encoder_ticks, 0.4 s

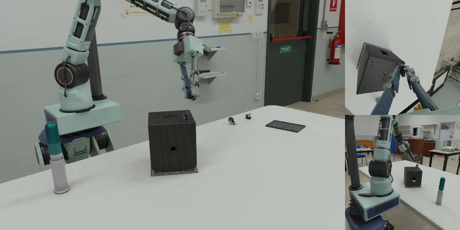R joints -38 20 4 99 -42 59 -33, 519 230 1014, 48 -31 -82, 88 19 44, 19. Torso joints 280. Base. Camera 1262 -368 1216, -79 55 -28, 58 81 -5
1612,2270,2098,3177,1572,2720,1674,19,280,0,0,2048

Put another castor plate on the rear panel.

1646,2229,2109,3241,1536,2696,1489,0,280,0,0,2048
